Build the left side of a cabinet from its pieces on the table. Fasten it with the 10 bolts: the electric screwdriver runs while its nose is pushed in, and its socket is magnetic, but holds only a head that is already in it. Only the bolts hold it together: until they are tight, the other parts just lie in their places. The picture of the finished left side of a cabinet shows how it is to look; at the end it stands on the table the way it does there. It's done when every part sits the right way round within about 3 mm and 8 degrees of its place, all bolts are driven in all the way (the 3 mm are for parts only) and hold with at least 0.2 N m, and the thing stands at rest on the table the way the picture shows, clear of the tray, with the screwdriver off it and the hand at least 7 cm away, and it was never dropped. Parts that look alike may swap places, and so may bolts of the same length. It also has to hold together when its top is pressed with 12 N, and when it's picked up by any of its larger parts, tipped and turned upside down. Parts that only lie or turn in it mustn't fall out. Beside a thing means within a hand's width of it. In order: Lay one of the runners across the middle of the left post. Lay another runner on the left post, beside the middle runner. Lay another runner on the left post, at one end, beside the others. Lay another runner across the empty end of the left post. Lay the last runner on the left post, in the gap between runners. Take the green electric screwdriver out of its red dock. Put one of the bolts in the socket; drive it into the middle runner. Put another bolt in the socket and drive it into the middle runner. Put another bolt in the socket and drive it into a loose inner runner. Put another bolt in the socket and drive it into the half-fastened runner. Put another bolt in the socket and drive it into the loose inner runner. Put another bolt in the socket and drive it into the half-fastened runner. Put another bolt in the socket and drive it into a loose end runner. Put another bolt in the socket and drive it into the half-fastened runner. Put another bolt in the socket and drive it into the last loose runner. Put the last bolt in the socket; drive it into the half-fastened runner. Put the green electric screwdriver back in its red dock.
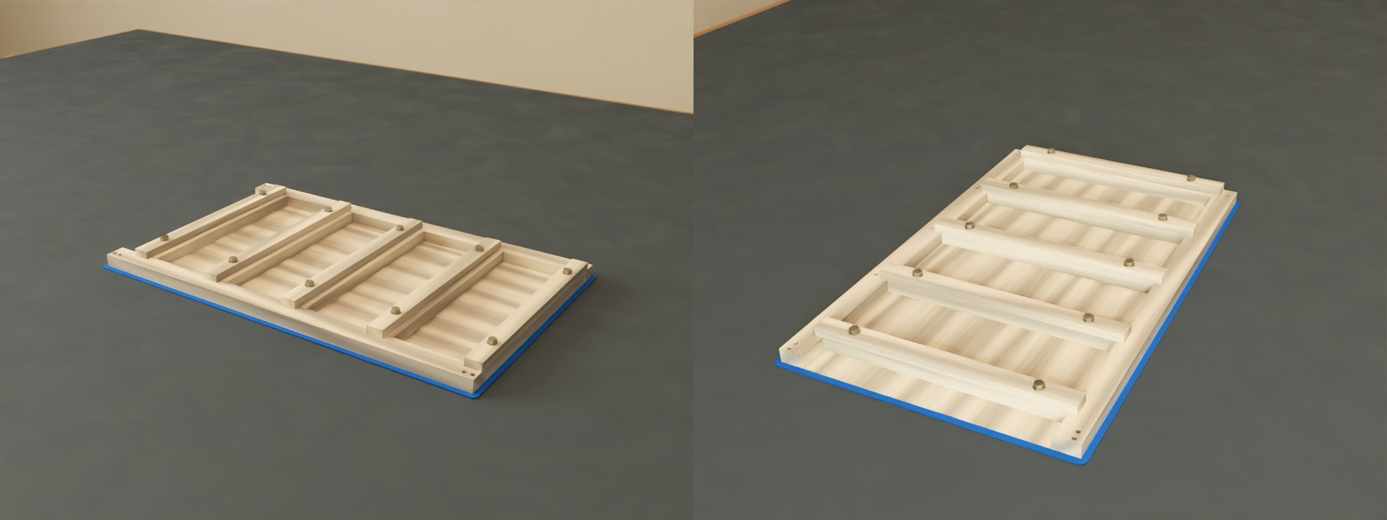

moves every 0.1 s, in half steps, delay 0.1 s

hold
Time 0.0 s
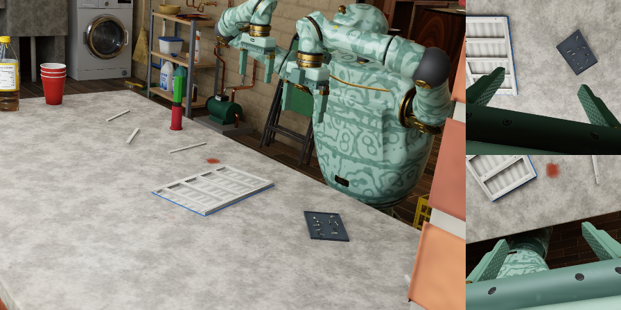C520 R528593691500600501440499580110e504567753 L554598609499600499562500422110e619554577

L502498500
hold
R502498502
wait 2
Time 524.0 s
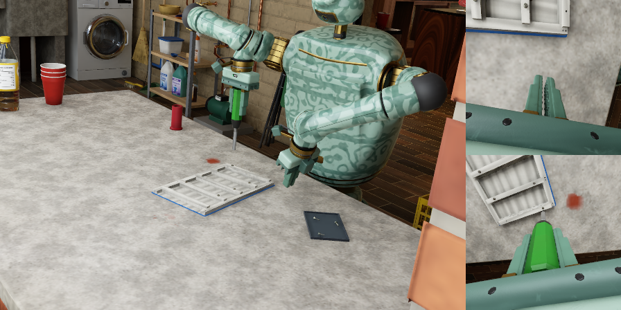C520 R516616670500600502431499572031e478556731 L556652617492594534573483566006e625567581

L554502413467468482500e546498496
L552502413467466484500e542500498
L546504422469470488500e538508498
L541508436476476491500
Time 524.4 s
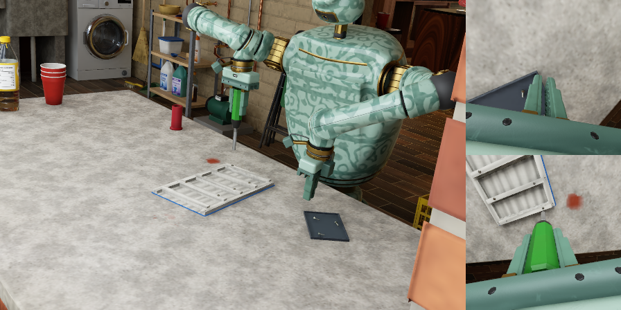C520 R516616670500600502431499572031e478555731 L567652598498600510552493585007e635568581

L528516459484484493500e516512497
L513516477490492497500
L506510492
hold
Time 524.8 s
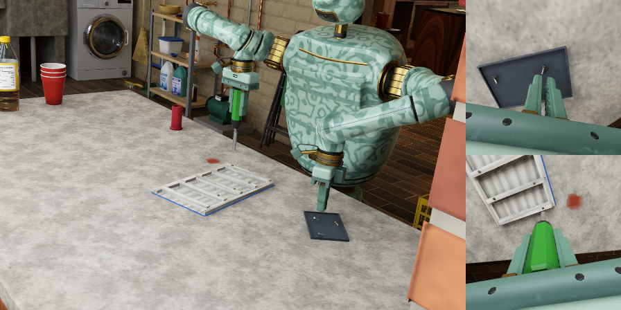C520 R516616670500600502431499572031e478556731 L572655590501600499543500590007e638570580

hold
hold
hold
hold
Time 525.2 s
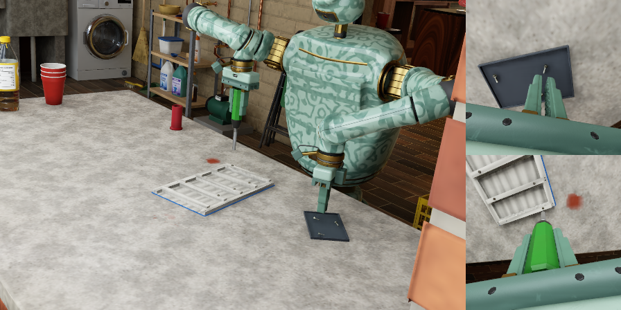C520 R516616670500600502431499572031e478556731 L572656590501600499543500590007e638570580

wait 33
L500502502
L500512502500502500500
L500522500500504500500
L500524500500506500500
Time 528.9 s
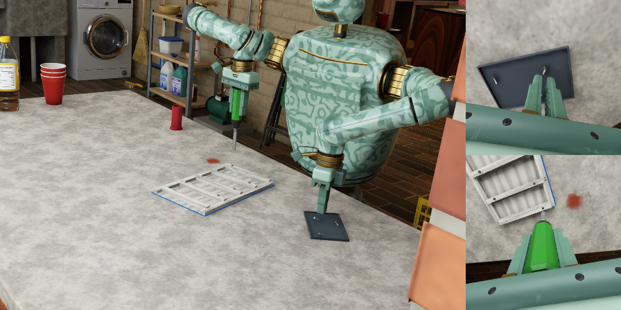C520 R516616670500600502431499572031e478556731 L572658590501600499544500590007e637571580

L498520500
L500516502
L502510502
L502504500
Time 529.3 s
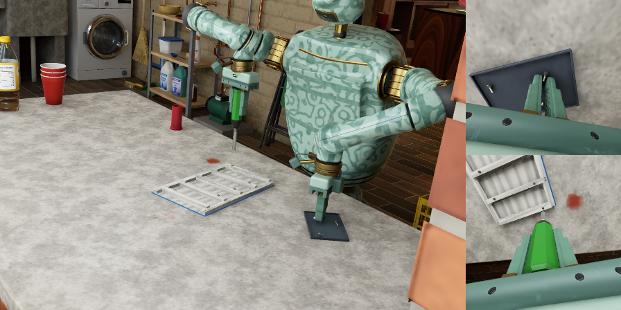C520 R516616670500600502431499572031e478556731 L572662590501600499546500589007e635573580

L500500500
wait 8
L502500502
hold
hold
L500500500500500500493
hold
hold
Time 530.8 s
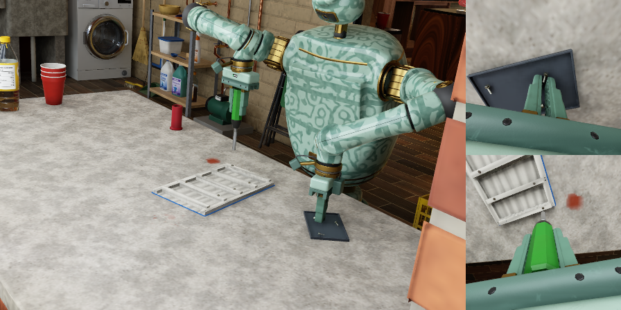C520 R516616670500600502431499572031e478556731 L572662590501600499546500589007e635573580

hold
hold
hold
hold
hold
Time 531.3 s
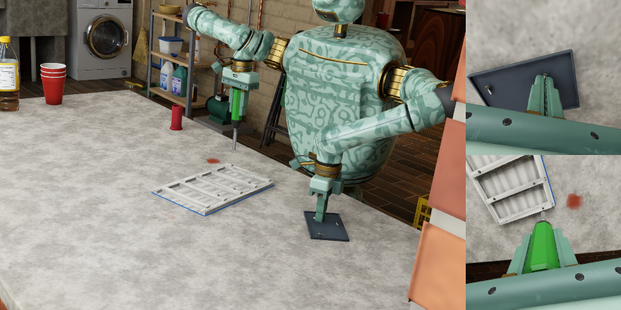C520 R516616670500600502431499572031e478556731 L572662590501600499546500589002e635573580

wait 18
L502492502
L502478502
L495462514508502508500
L482450539521508521500
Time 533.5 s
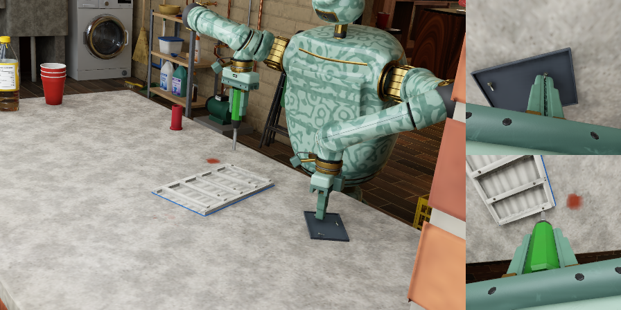C520 R516616670500600502431499572031e478556731 L571658591499600502546499589002e638572580

L475456559534512534500
L470472574542512542500
R506494498 L466482582545512548500
R515488489 L466484582545512552500
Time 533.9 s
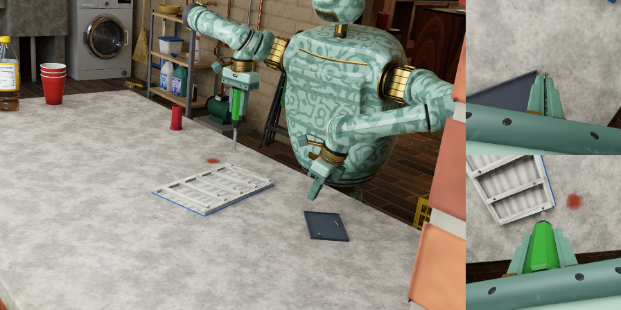C520 R517616670500600502431499572031e478555731 L564651607472591530556490582002e649578581

R531480474 L468482580543512554500
R552474457 L468482580543510556500
R565472447 L470482580543510556500
R573474440 L470480576541508556500
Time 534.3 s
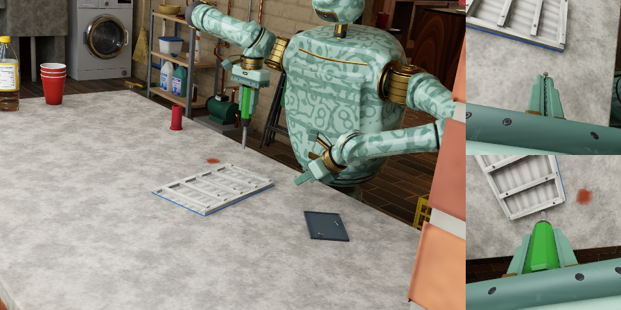C520 R527611661500600502431498572031e483552718 L557648625445559559568491573002e656591583

R573474440 L471480568537504552500
R573474440 L479484559532502546500
R569476442 L484490545526502535500
R563480447 L489498529517500523500
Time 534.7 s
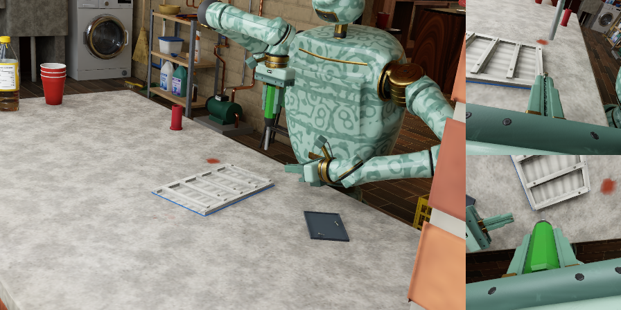C520 R543606648500600502431498572031e494548701 L552644637433523571572498569002e657608587

R552490455498500500500 L495502514509500514500
R540500466
R525510477 L500500504
R509518489
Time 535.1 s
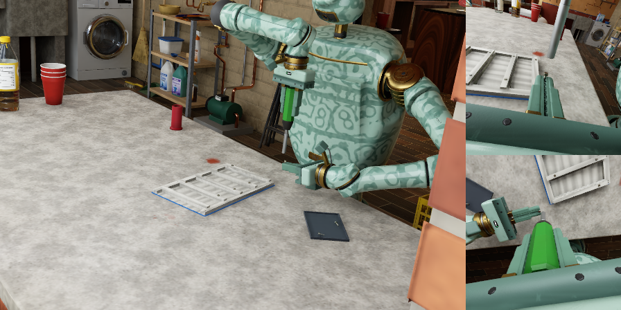C520 R552606640500600502431499572031e502548692 L551644639432516571572500569002e657613589

R502516500
hold
hold
L500498500
R500498500
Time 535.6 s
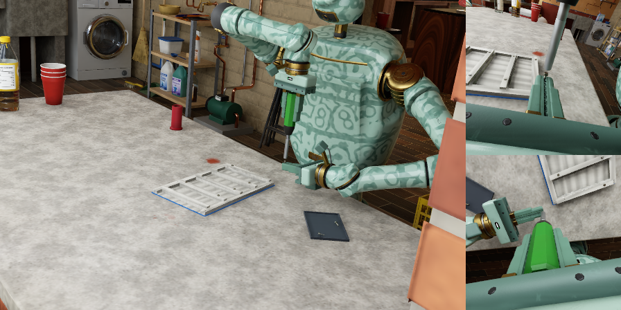C520 R553609640500600501431499572031e502550692 L551644639432516571572500569002e657613589

hold
hold
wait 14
R502500500
R502504500
